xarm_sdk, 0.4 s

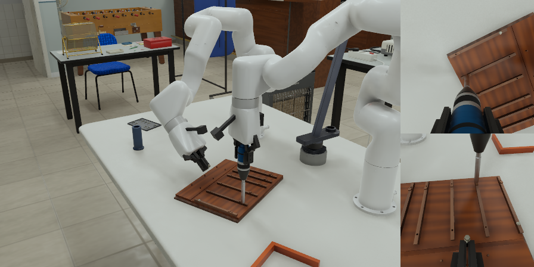R 463 -45 92, -26 70 -67, 94 34 -1, 2. L 422 134 193, 1 0 -100, 0 -100 0, 37. Camera 1018 978 688, -44 -81 -39, -88 48 -3
right.set_servo_cartesian([463.4, -45.4, 92.3, -179.2, -47.9, 109.1])
right.set_gripper_position(18)
left.set_servo_cartesian([421.9, 134.4, 192.6, 179.9, -0.5, -0.1])
left.set_gripper_position(356)

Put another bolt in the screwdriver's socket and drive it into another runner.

right.set_servo_cartesian([448.7, 6.8, 60.7, -179.9, -47.9, 109.6])
right.set_gripper_position(0)
left.set_servo_cartesian([421.5, 134.6, 190.4, 179.9, -0.6, -0.1])
left.set_gripper_position(263)
